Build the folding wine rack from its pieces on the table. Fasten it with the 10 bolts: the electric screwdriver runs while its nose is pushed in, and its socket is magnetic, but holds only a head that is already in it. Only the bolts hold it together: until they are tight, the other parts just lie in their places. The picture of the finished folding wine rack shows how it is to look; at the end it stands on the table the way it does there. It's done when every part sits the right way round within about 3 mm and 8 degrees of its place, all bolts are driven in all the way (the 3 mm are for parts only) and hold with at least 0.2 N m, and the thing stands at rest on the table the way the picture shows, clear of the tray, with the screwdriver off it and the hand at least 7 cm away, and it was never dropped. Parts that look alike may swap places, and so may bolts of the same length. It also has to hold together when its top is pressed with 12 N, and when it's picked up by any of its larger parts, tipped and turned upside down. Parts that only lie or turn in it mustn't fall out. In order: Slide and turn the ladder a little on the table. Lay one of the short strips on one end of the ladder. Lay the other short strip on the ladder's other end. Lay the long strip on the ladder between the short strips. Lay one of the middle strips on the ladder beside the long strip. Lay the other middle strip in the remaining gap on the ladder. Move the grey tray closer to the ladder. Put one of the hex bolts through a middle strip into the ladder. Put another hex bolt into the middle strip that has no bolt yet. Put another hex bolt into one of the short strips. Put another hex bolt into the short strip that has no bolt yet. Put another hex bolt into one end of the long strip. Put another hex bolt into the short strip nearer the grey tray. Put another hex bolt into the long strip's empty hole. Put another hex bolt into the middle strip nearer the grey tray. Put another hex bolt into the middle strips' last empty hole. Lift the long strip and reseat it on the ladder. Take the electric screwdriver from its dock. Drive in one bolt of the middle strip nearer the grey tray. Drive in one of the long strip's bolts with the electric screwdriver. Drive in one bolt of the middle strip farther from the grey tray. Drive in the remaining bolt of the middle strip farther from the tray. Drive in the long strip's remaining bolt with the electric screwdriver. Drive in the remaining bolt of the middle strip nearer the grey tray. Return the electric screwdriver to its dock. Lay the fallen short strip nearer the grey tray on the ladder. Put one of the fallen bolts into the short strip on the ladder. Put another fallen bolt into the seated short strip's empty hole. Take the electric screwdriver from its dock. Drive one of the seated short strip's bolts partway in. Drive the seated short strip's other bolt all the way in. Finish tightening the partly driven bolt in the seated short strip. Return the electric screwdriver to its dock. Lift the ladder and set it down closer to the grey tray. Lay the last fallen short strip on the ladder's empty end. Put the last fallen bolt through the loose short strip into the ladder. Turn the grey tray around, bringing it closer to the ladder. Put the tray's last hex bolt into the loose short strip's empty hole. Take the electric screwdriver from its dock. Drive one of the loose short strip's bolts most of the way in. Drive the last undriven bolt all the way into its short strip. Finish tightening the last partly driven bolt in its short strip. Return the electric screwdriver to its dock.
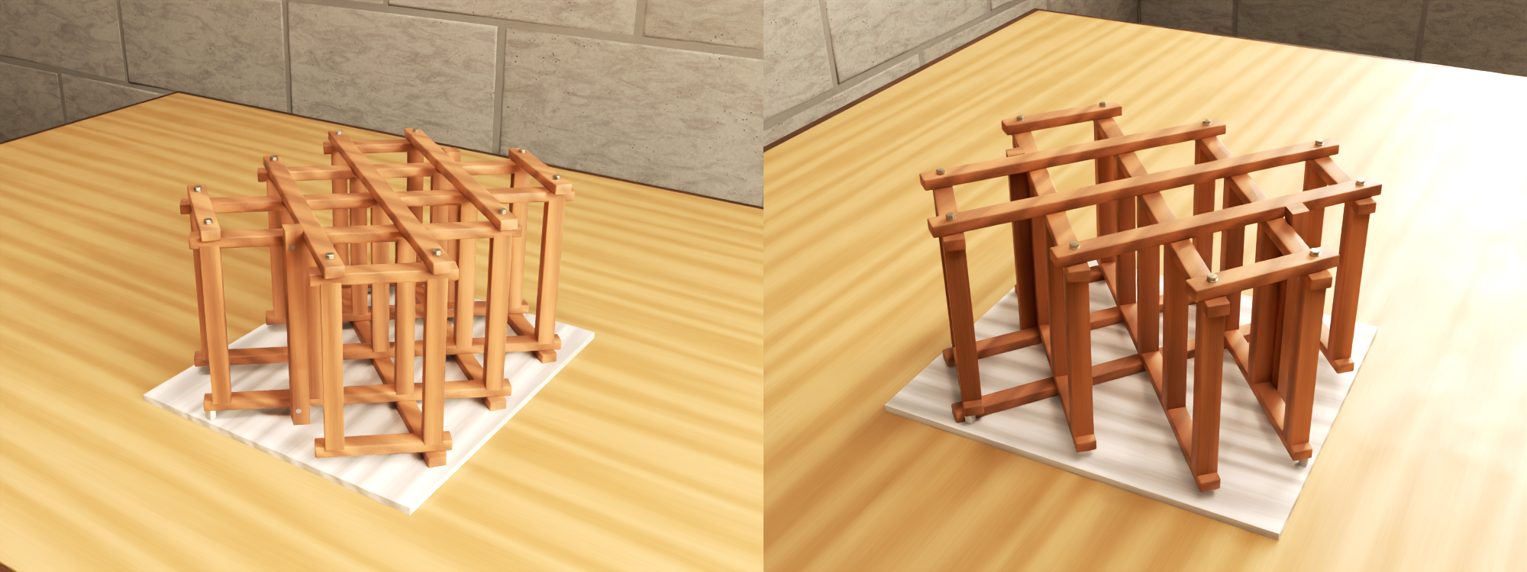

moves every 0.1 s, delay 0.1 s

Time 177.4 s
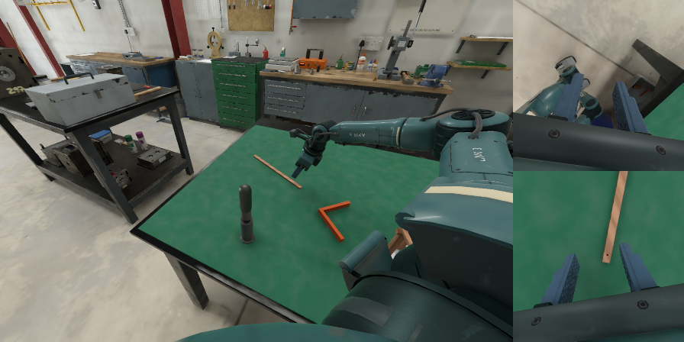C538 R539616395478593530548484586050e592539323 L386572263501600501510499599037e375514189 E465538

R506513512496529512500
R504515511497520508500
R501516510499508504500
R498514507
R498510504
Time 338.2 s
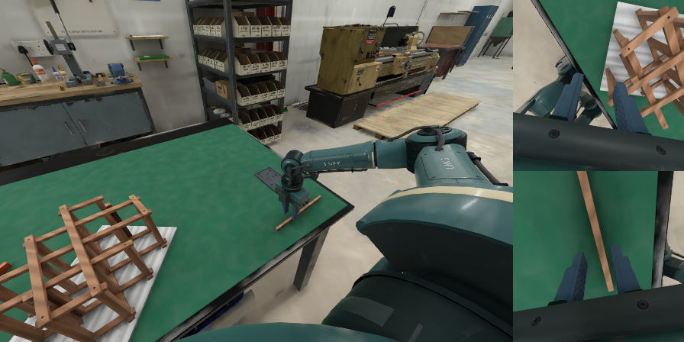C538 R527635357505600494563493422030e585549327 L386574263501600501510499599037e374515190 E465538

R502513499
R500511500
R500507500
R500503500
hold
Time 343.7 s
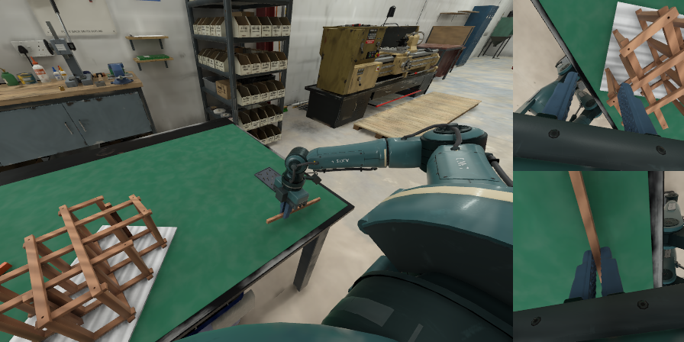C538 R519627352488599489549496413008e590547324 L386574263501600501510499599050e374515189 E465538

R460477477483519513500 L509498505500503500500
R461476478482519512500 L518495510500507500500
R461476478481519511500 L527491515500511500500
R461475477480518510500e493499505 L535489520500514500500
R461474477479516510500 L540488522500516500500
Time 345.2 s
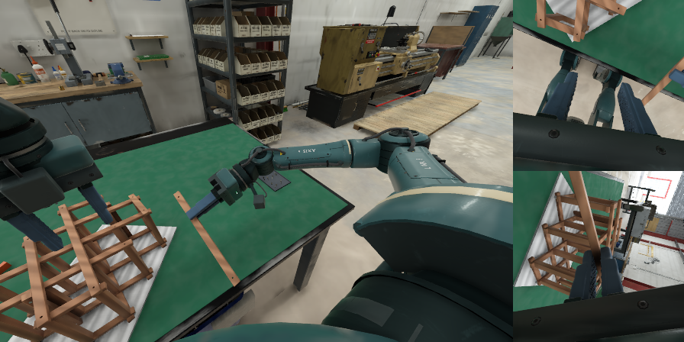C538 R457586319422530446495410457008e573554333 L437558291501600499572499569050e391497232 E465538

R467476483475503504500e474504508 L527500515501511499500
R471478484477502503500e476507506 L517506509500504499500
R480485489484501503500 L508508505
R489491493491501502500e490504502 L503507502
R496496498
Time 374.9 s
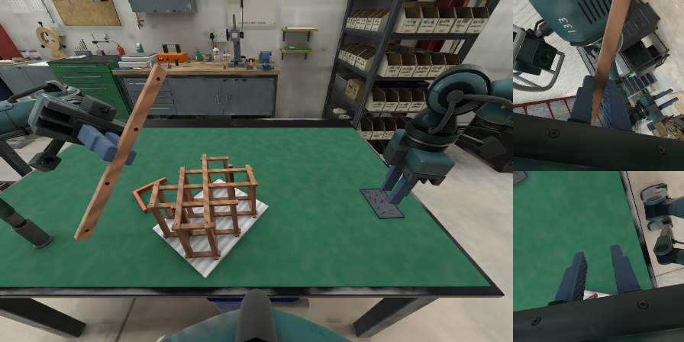C540 R570575320500600498483498402030e623523266 L454533300578505438542569559013e373529270 E500539

L503507507507501501500
L506514514514502502500
L509520521520502503500
L511524526524503504500
L511526529526505504500
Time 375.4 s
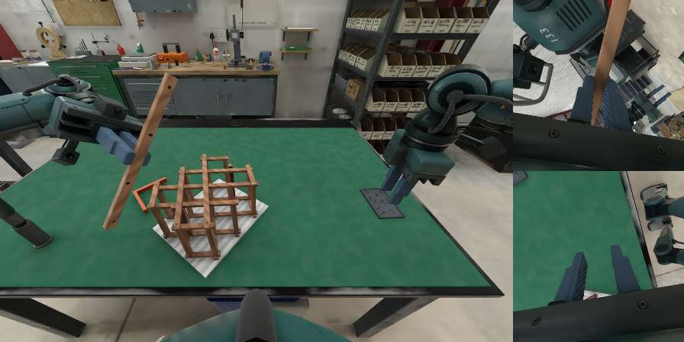C540 R570575320500600498483498402030e623523266 L456539306576519438542557570013e376528275 E500539

L511527530527507505500
L511528530527507505500e520491521
L511528530526508506500
L510527530525510506500
L509526530525511506500
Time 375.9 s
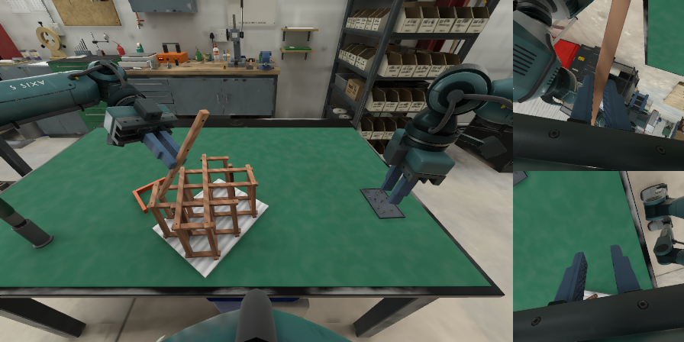C540 R570574320500600498483498402030e623523266 L461551320567550445548526584013e386524287 E500539

L509526530524512507500
L509526530523513508500
L509526531523514509500
L509526531522515509500
L509526531521516510500
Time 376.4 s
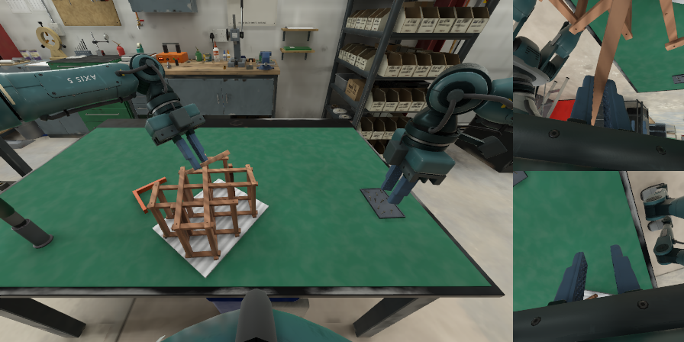C540 R570574320500600498483498402030e623523266 L467566337546581463568496574013e399522297 E500539

L509526532520517511500
L509525532519517512500
L509525531518518512500
L508524530517518513500
L507523528516519515500
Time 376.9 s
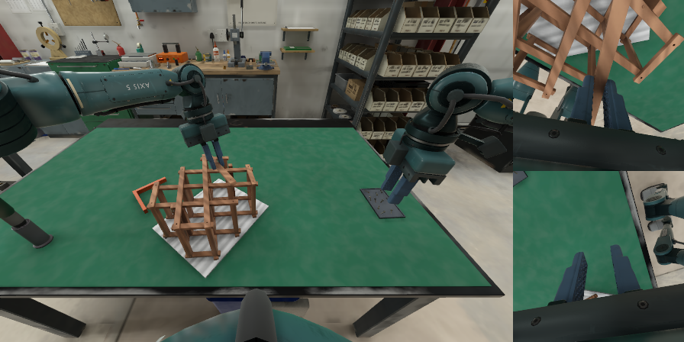C540 R570574320500600498483498402030e623523266 L472579352522596482587489548013e414522304 E500539

L506523524513517514500e529500508
L504522517508510508500
L502519510
L501514504
L501507500
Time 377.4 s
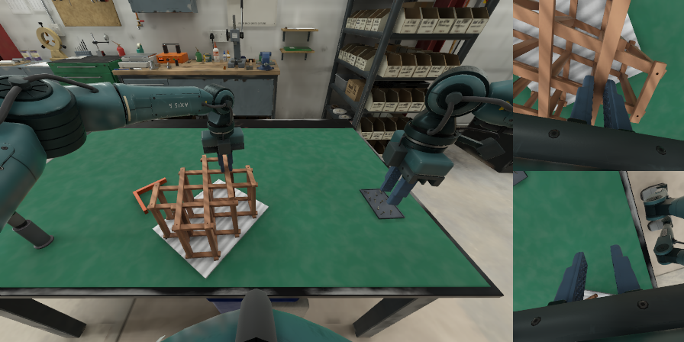C540 R569575320500600498483498402030e623524266 L475591364500600500598500522013e427525308 E500539

hold
hold
hold
hold
L500500500
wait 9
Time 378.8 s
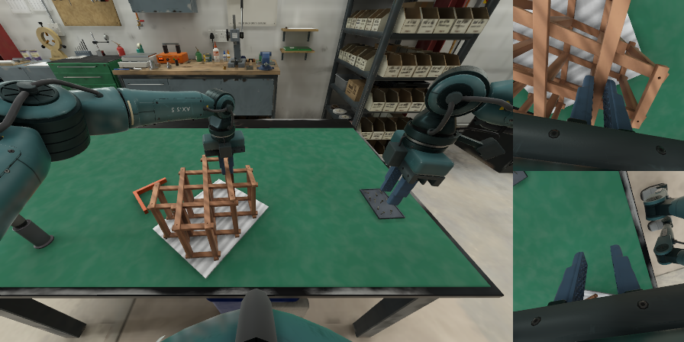C540 R570575320500600498483498402030e623524266 L475594364500600500597500522013e427526308 E500539

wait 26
L500501500
L499502499
L499505499
L499507499500499500500
L500508499
L501508499
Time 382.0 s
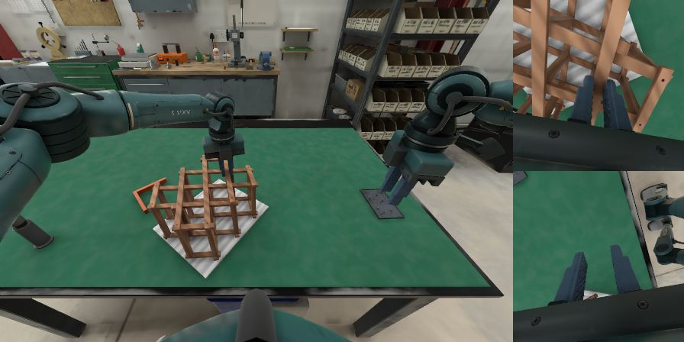C540 R570575320500600498483498402030e623524266 L475596364500600500597500523013e427527308 E500539

L501506500
L501503500
hold
hold
hold
hold
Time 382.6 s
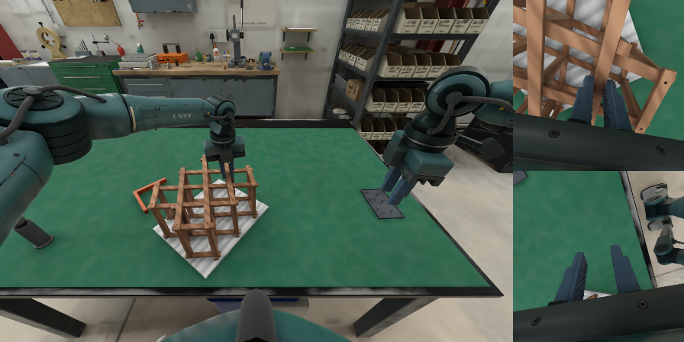C540 R570575320500600498483498402030e623524266 L475598364500600501597500523013e427528309 E500539

L500501500500500500500
hold
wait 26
L500500500500500500521
hold
hold
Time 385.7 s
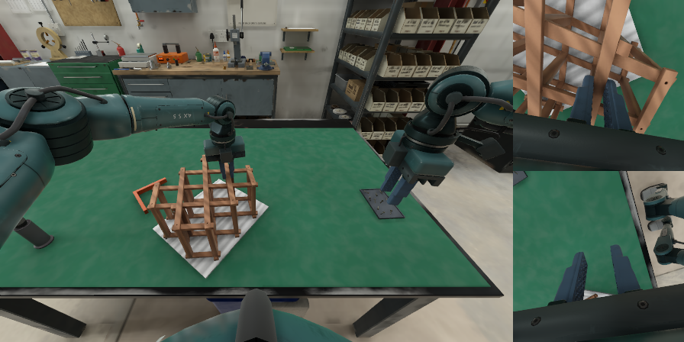C540 R570575320500600498483498402030e623524266 L475598364501600500597499523013e427528309 E500539

L500500501
hold
hold
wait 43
L500498500
L500495500
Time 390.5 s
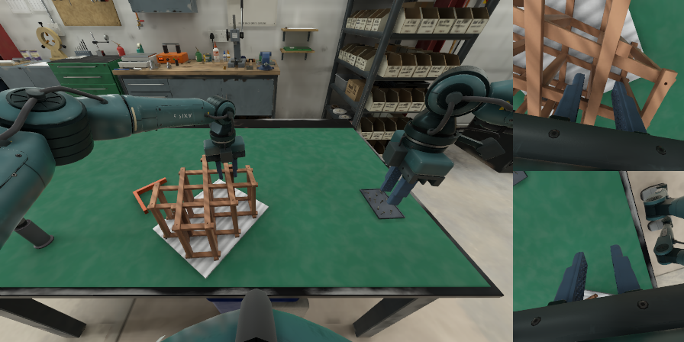C540 R570575320500600498483498402030e623524266 L475598364501600500597499523034e427528309 E500539

L499489499
L498483498
L493480493
L486481487
L477483479500501500500
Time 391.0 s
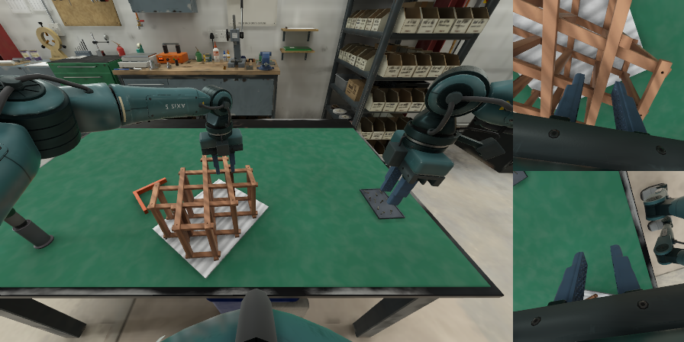C540 R570575320500600498483498402030e623524265 L474592363501600500597499523034e425524308 E500539

L469486473500502500500
L465488470
L463489468499501500500
L464489468499501500500
L464489468499502500500e463492471
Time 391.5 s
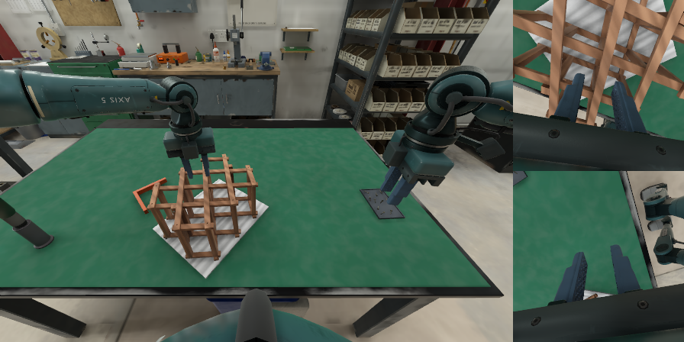C540 R570575320499600498483498402030e623524265 L456583347501600500598499521034e404518298 E500539

L464489469
L464489469499501500500
L464489468499501500500
L464490467499502501500
L468490470
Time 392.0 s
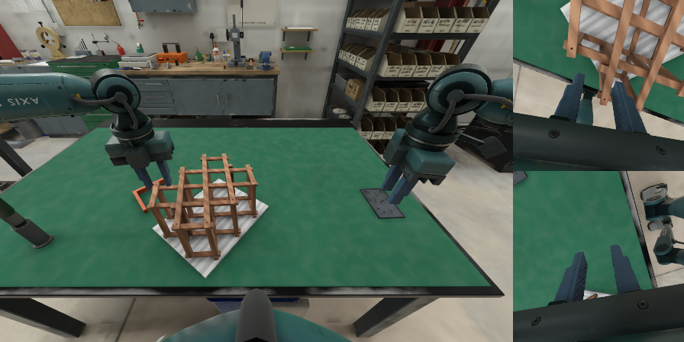C540 R570574320500600498483498402030e623523266 L437577331501600500598499518034e384515281 E500539

L472491474499501500500
L479494481
L487497489
L494498495
hold
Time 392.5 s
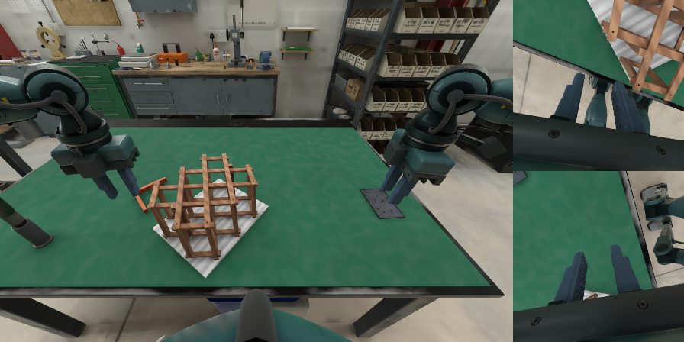C540 R570574320500600498483498402030e623523266 L426574321501600500599499517034e373519267 E500539

hold
hold
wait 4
B501498500
B502493500
B505485500
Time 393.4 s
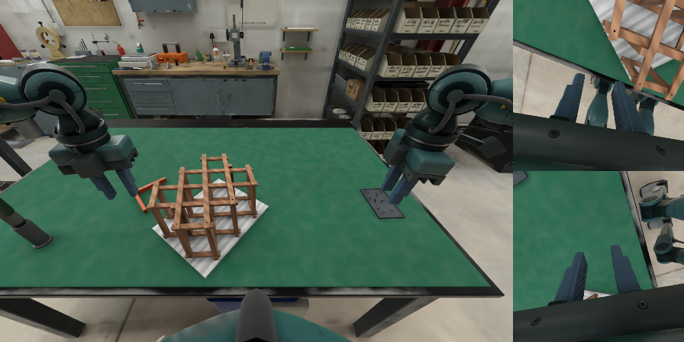C540 R570574320500600498483498402030e623523265 L426573320501600499599499517034e373519267 E500539

B507477500
B509472500
B510469500
B511466500
B511466500
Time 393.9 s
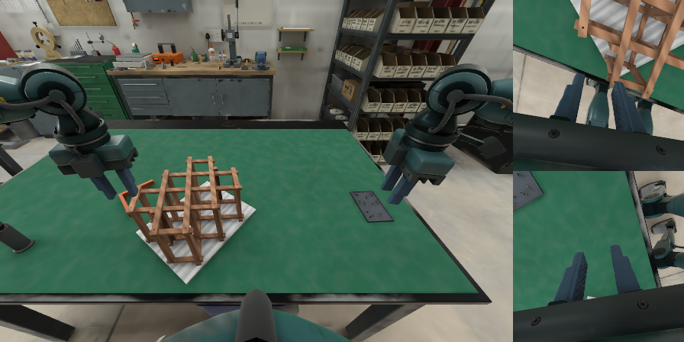C540 R570574320500600498483498402030e623523266 L426573320501600499599499517034e373519267 E500539

B510468500
B509472500
B507478500
B505484500
B503492500
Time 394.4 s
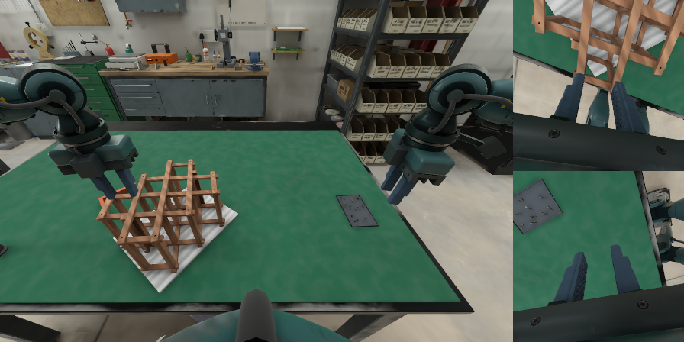C540 R569575320499600498483498402030e622523265 L426573320501600499599499517034e372519267 E500539

hold
hold
hold
L500500500
hold
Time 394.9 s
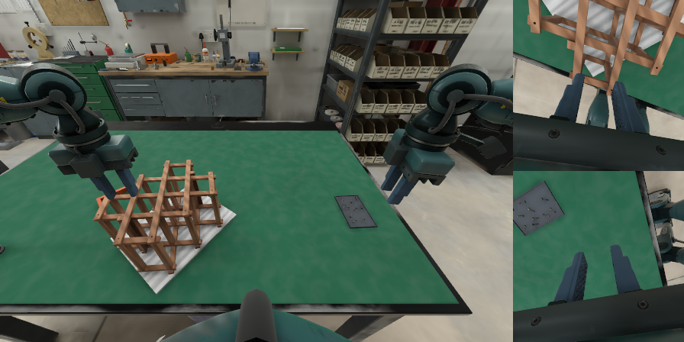C540 R570574320500600498483498402030e623523266 L426573320501600499599499517034e373519267 E500539

hold
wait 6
E492501
E468504
E437508
E414510
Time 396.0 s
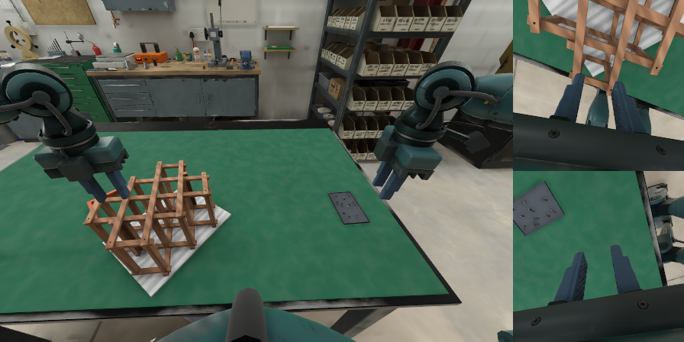C540 R566574323500600498486498401030e621523270 L422573318501600499598499521034e372519262 E498539

E412510
E433508
hold
hold
hold
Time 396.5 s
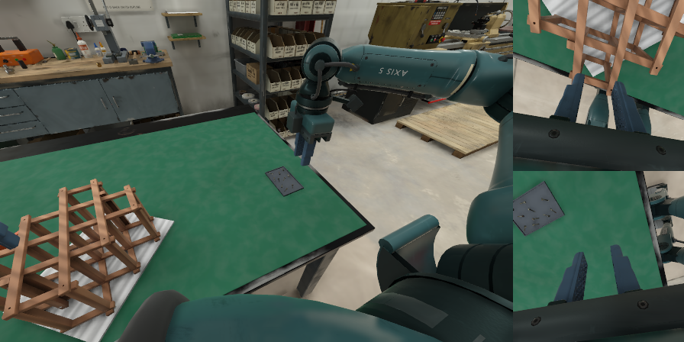C543 R524573343501600498525498403030e596522315 L393572283501600500583499556034e368518212 E475542

hold
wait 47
R500501501500499500540
R500503504500496500540
R499508509500490500540
R498514515500484500540
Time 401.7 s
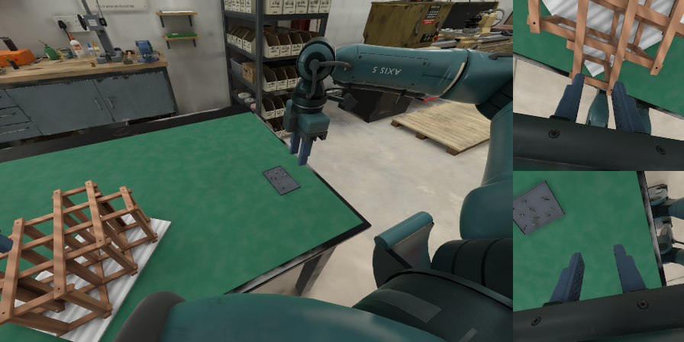C543 R523573343501600498527498404037e594522316 L393572282501600500582499557034e368518211 E475542

R498519521500478500540
R498522526500474500540
R499523528500472500540
R499523528501471500533
R498523527501471500500
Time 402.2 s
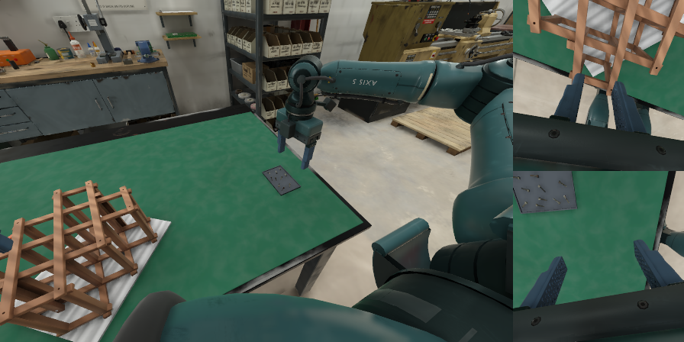C543 R522584354501600497564497423086e590526320 L393572282501600500582499557034e368518211 E475542

R498523527501471500500
R498523528501471500500e485505509
R499523528500471500500
R498522527500471500500
R498523527501471501500
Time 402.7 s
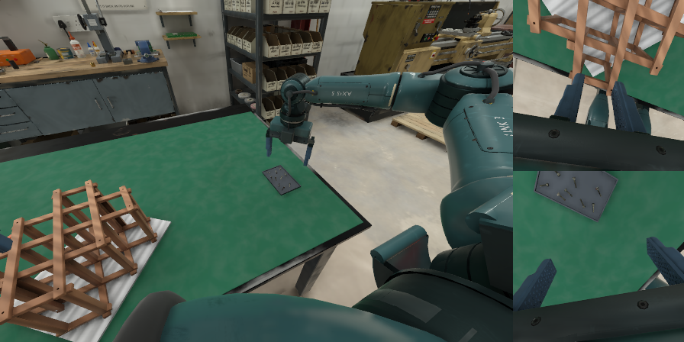C543 R522596368502600499594498466110e582529325 L393572282501600500582499557034e368518211 E475542

R498523528501471501500
R498524528501471500500
R497523527501468500500
R497524527501463500500
R498523524500469500500
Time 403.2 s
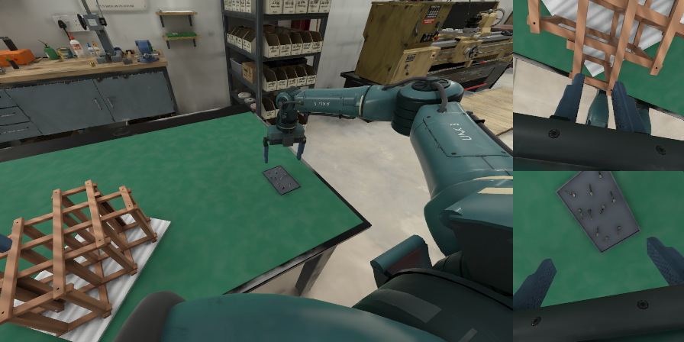C543 R521607381502600500599498514110e572536330 L393572282501600500582499557034e368518211 E475542

R498522519500483500500
R498518512
R499512505
R500506502
hold
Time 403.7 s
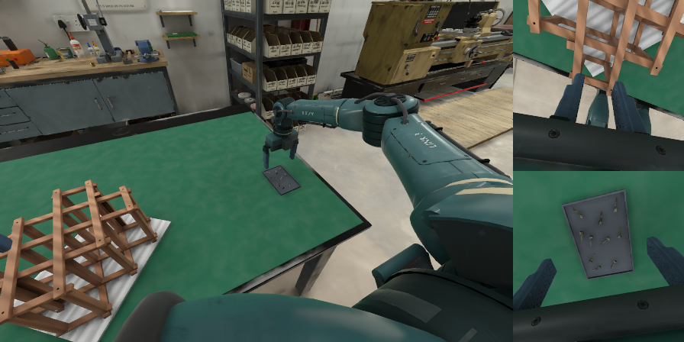C543 R521618390501600500588499548110e562543333 L393572282501600500582499557034e368518211 E475542

hold
R501500500
R501500500
hold
hold
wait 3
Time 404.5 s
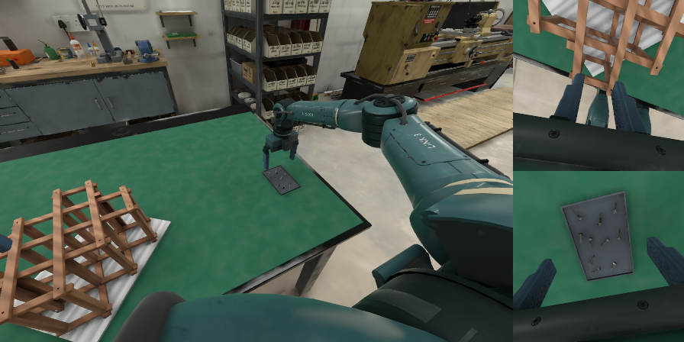C543 R521619391501600501588499548110e562543333 L393572282501600500582499557034e368518211 E475542

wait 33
R500502499
R501506498
R503513497
R505519495
R505523494
R505525494501500500500
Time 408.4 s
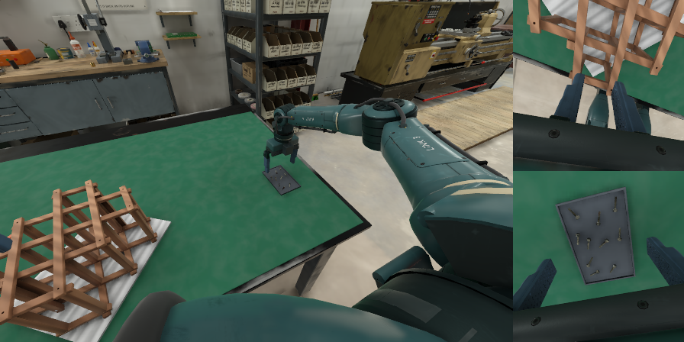C543 R522624389501600500588498548110e563546332 L393572282501600500582499557034e368518211 E475542

R503524495
R502520497
R501515499
R501512500
R500507500
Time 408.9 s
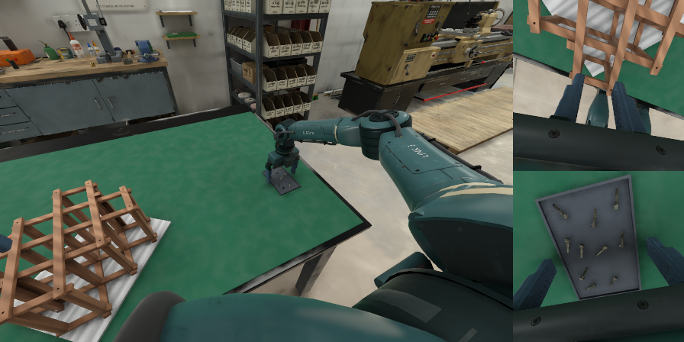C543 R524635387502600501588498547110e563551332 L393572282501600500582499557034e368518211 E475542

R499504500
hold
hold
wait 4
R500500500500501500460
R500500500500501500460
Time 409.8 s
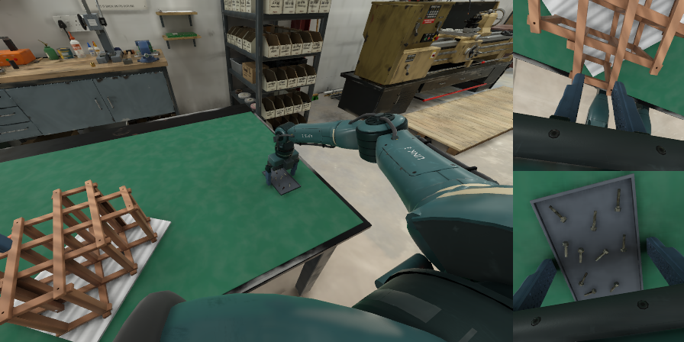C543 R524637387501600501588498548110e563552332 L393572282501600500582499557034e368518211 E475542

R500500500500500500460
R500500500500499500460
R501500500500500500490
R501500500500500500490
R501500500500500500490
